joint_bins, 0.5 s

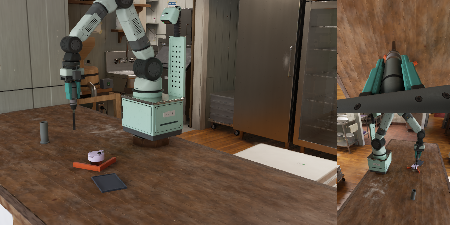R joints 7 20 6 116 -3 44 -93, 411 -44 283, 1 0 -100, -100 -6 -1, 31. Camera 1214 1442 597, -66 -71 -23, -74 68 1

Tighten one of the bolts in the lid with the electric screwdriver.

93 144 145 123 114 121 147 0
